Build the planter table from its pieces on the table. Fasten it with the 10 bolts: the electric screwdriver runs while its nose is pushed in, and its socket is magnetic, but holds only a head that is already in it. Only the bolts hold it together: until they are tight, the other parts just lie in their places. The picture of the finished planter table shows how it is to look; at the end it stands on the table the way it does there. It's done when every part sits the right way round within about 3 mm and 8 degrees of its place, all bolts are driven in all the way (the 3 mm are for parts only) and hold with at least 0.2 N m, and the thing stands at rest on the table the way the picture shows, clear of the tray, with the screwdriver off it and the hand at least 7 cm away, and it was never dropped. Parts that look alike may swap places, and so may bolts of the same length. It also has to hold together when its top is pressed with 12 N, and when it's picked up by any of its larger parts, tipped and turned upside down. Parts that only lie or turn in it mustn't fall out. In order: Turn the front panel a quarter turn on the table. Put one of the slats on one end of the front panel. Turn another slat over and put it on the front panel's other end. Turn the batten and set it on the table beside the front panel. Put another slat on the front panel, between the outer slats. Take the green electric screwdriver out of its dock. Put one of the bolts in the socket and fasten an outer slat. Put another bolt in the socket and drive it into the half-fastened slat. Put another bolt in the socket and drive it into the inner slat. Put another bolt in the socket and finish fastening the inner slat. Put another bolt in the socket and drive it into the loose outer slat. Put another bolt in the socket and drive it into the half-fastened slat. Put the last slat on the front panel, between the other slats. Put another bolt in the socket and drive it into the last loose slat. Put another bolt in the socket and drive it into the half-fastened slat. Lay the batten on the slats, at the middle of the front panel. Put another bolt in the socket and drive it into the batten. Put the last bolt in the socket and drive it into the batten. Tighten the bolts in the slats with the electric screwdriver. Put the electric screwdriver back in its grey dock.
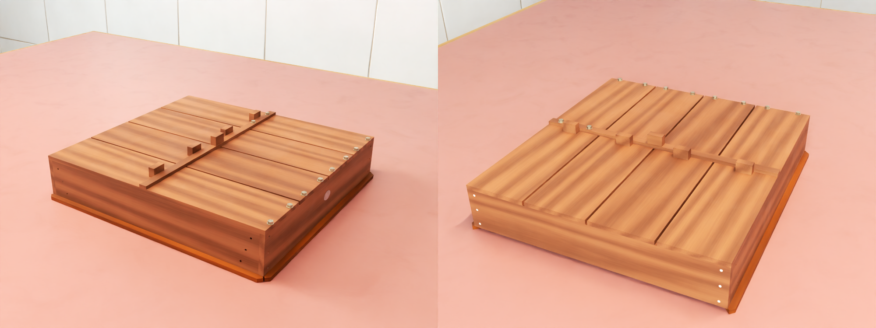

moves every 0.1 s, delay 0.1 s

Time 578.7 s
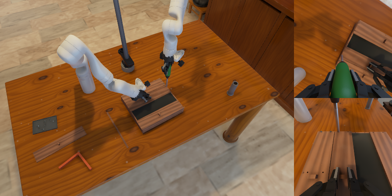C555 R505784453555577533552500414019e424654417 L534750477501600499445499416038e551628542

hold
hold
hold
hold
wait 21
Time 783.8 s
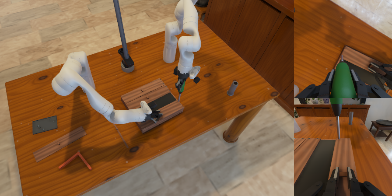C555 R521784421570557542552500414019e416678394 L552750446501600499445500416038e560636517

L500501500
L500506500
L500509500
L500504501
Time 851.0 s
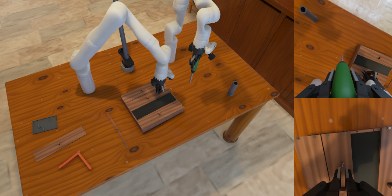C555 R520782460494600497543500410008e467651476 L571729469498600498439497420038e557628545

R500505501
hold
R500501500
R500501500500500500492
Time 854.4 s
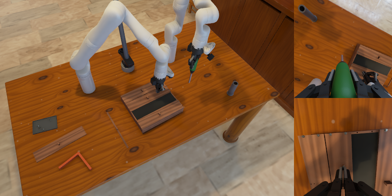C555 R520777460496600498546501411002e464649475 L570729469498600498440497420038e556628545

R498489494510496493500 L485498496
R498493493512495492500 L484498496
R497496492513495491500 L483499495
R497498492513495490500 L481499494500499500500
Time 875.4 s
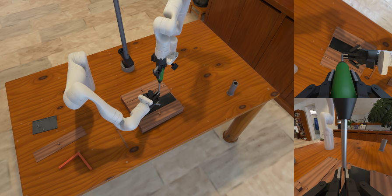C555 R519772449553524581584500445008e424694388 L521731452498600498445497416038e553632524

L499497500
L501494499
L504490498
L512488496
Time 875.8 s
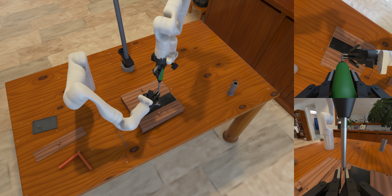C555 R519772449553525581584500445008e424694388 L520730452498600498445497416038e553632524

R499501498e502498502 L523490492
R497500494 L534497488
R494500489499501501500 L539507484501500500500
R494502482497503503506 L542515483
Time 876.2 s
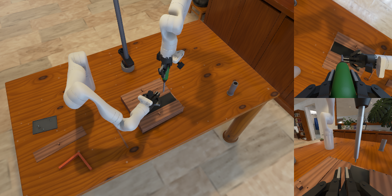C555 R519772448553524581584500445008e424694388 L529726448498600498445497416038e555632524

R498503476495507506500 L543520484
R503503471492511509511 L541523486
R506504468490515511500 L538525488
R509504466489517511507 L529523491
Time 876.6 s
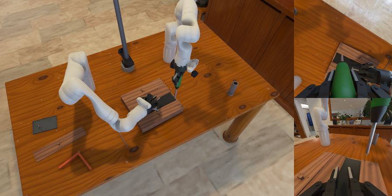C555 R518773438558535573578502437023e420686391 L548735441498600499445498416038e561635518

R509504466489519510500 L518520495
R507506471490518508503 L508514498
R504509479493514506500 L503508500
R502509487496509503500 L501502500
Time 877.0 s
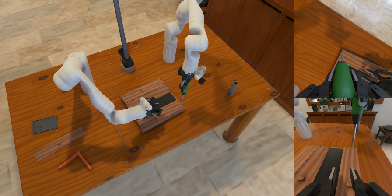C555 R521775424568554550558502419034e418672398 L556744439498600499445498416038e565638514

R501505494
R500503498499501500500
hold
hold
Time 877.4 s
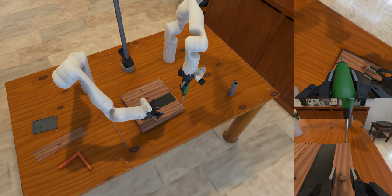C555 R522778421570557543552500414034e417671399 L557745439498600498445498416038e565638514

hold
hold
hold
hold
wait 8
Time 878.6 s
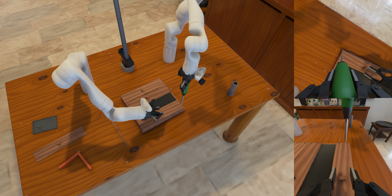C555 R522778421570557542552500414034e417671399 L557745439498600498445498416038e565638514

hold
hold
hold
hold
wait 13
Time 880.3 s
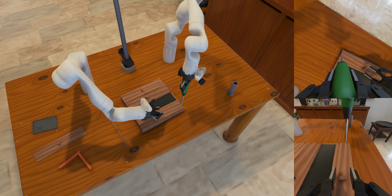C555 R522778421570557542552500414034e417671399 L557745439498600498445498416038e565638514

hold
hold
hold
hold
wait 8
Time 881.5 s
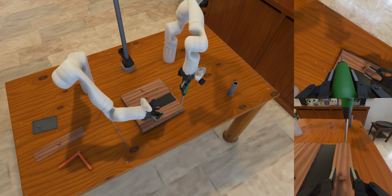C555 R522778421570557542552500414034e417671399 L557745439498600498445498416038e565638514

hold
hold
hold
hold
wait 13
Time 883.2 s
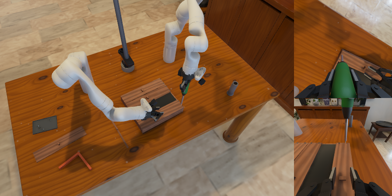C555 R522778421570557542552500414034e417671399 L557745439498600498445498416038e565638514

hold
hold
hold
hold
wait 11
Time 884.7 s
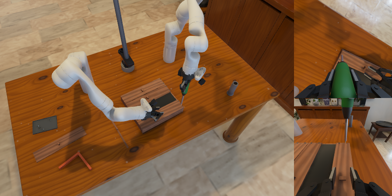C555 R522778421570557542552500414034e417671399 L557745439498600498445498416038e565638514

hold
hold
hold
hold
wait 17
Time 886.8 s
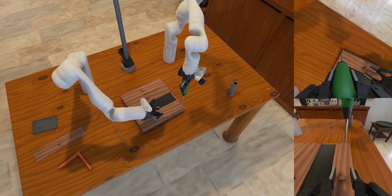C555 R522778421570557542552500414034e417671399 L557745439498600498445498416038e565638514

hold
hold
hold
hold
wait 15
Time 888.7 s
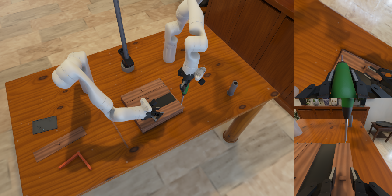C555 R522778421570557542552500414034e417671399 L557745439498600498445498416038e565638514

hold
hold
hold
hold
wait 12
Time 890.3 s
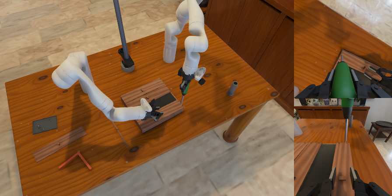C555 R522778421570557542552500414034e417671399 L557745439498600498445498416038e565638514

hold
hold
hold
hold
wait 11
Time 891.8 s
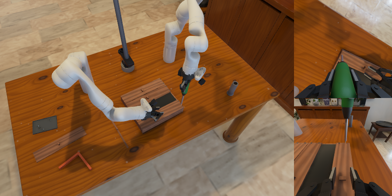C555 R522778421570557542552500414034e417671399 L557745439498600498445498416038e565638514

hold
hold
hold
hold
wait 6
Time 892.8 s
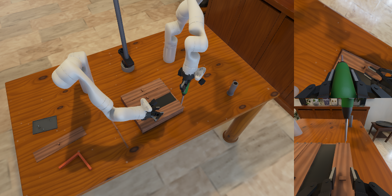C555 R522778421570557542552500414034e417671399 L557745439498600498445498416038e565638514

hold
hold
hold
hold
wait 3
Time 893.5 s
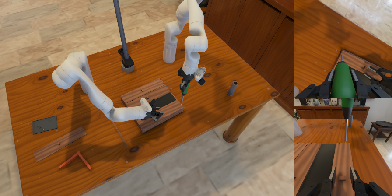C555 R522778421570557542552500414034e417671399 L557745439498600498445498416038e565638514

hold
hold
hold
hold
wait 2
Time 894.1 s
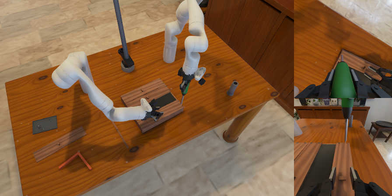C555 R522778421570557542552500414034e417671399 L557745439498600498445498416038e565638514

hold
hold
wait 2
R500501500 L501500499
R500503501 L503501498
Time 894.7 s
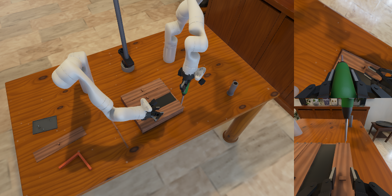C555 R522778421570557542552500414034e417671399 L557745439498600498445498416038e565638514

R500507501 L504501498
R499511500 L504501498
R499512499 L503501498
R499510499 L501501499
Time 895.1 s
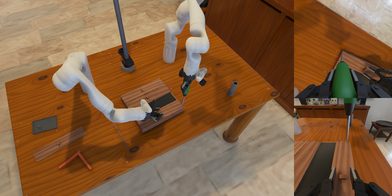C555 R521782421570557542552500414034e417674397 L558746438498600498445498416038e566638513

R500506500e503502499 L500501500
R500504500500500500485 L499501500
R500502501 L500502500
L500502500
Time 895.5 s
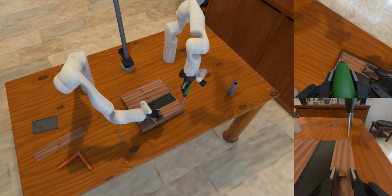C555 R521784421570557543552500415022e418676396 L558747438498600498445498416038e566639512

L499502501
hold
hold
L500499500
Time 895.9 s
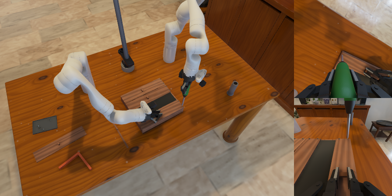C555 R521784421570557543552500414019e418676396 L558748438499600498445498416038e566639512

hold
hold
hold
hold
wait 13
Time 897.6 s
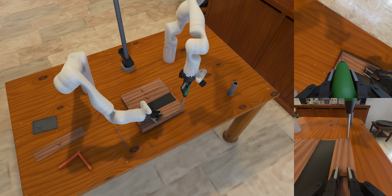C555 R521784421570557543552500415019e418676396 L558748438499600498445498416038e566639512

hold
hold
hold
hold
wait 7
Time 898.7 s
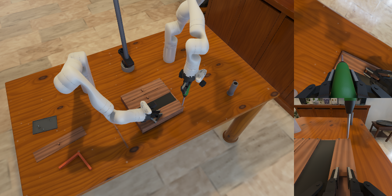C555 R521784421570557543552500415019e418676396 L558748438499600498445498416038e566639512

hold
hold
hold
hold
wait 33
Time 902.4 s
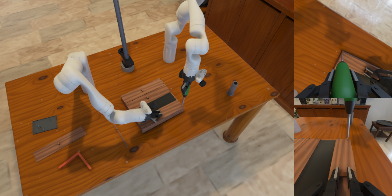C555 R521784421570557543552500415019e418676396 L558748438499600498445498416038e566639512

hold
hold
hold
hold
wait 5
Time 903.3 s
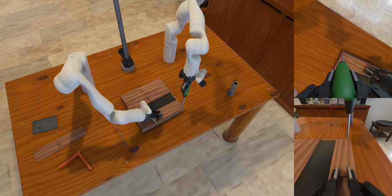C555 R521784421570557543552500415019e418676396 L558748438499600498445498416038e566639512

hold
hold
hold
hold
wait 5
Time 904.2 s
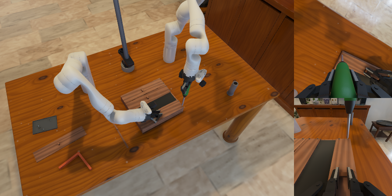C555 R521784421570557543552500415019e418676396 L558748438499600498445498416038e566639512

hold
hold
hold
hold
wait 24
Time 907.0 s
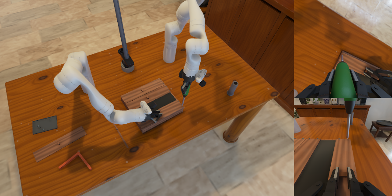C555 R521784421570557543552500415019e418676396 L558748438499600498445498416038e566639512

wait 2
L498501499501500499500
L496503497502500498500
L496504498502500498500
L498503499
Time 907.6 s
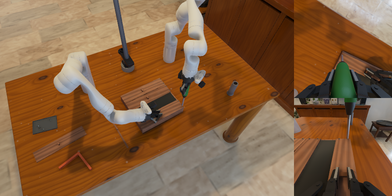C555 R521784421570557543552500415019e418676396 L557748437501600500445500416038e565639510

L500507500
L500510501
L500509501
hold
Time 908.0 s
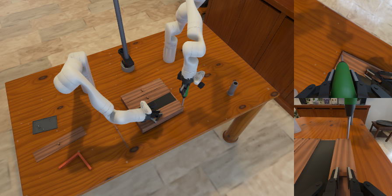C555 R521784421570557543552500414019e418676396 L557749437502600500445501416038e565640509

L500508501
hold
hold
L500508501
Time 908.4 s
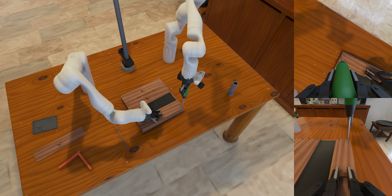C555 R521784421570557543552500415019e418676396 L557750437502600500445501416038e565640509

hold
hold
hold
hold
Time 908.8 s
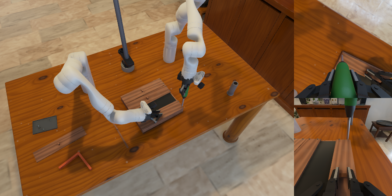C555 R521784421570557543552500415019e418676396 L557750437501600500445501416038e565640509

hold
hold
hold
L500506501
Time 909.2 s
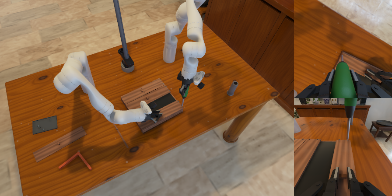C555 R521784421570557543552500415019e418676396 L557750437501600500445501416038e565640509

hold
hold
hold
L500506501
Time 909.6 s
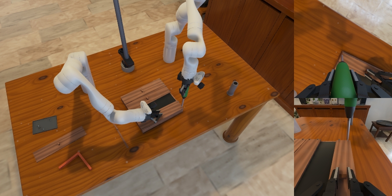C555 R521784421570557543552500415019e418676396 L557750437501600500445500416038e565640509

hold
hold
hold
hold
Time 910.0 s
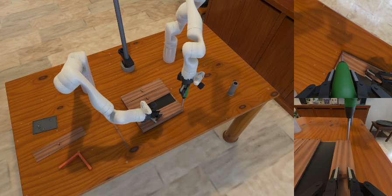C555 R521784421570557543552500415019e418676396 L557751437501600500445501416038e565640509

hold
L501506501
hold
hold
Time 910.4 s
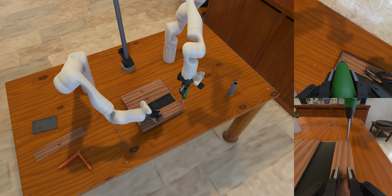C555 R521784421570557543552500415019e418676396 L557751437501600500445501416038e565640509

hold
L500505501
hold
hold
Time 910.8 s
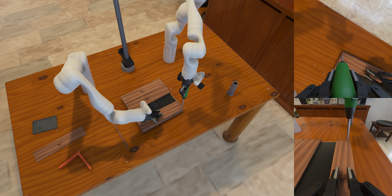C555 R521784421570557543552500415019e418676396 L557751437501600500445501416038e565640509

L500506501
hold
hold
hold
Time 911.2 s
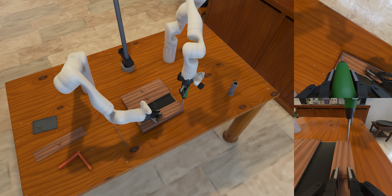C555 R521784421570557543552500415019e418676396 L557751437501600500445501416038e565640509

L500502501
L501499501
L501498501
L501498501
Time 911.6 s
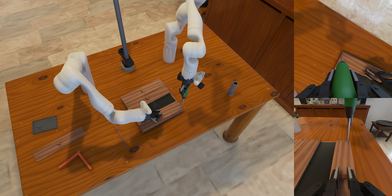C555 R521784421570557543552500415019e418676396 L557750437501600500445501416038e565640509

L500498501
L500498501
R500500501500500500500
hold
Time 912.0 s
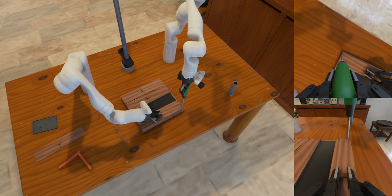C555 R521784421570557543552500415019e418676396 L557750437501600500445501416038e565640509

hold
hold
hold
hold
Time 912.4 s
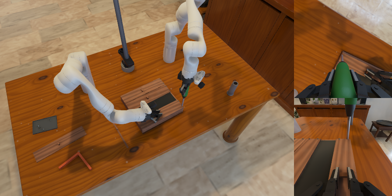C555 R521784421570557542552500415019e418676396 L557749437501600500445501416038e565640509

hold
hold
hold
hold
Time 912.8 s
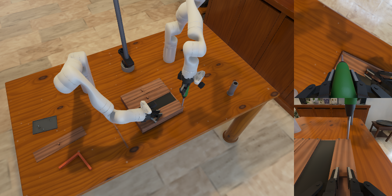C555 R521784421570557542552500414019e418676396 L557749437501600500445501416038e565640509

hold
hold
hold
L500504501
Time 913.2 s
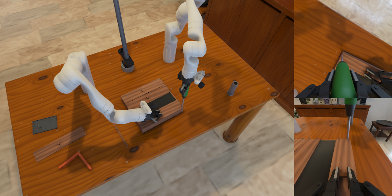C555 R521784421570557542552500414019e418676396 L557749437501600500445501416038e565640510

L500509501
hold
L500501500
L500498501
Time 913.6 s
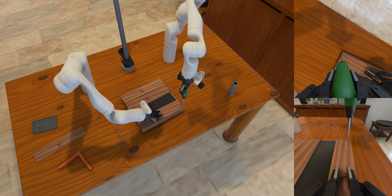C555 R521784421570557542552500414019e418676396 L557750437501600500445501416038e565640509

L500497501
hold
hold
hold
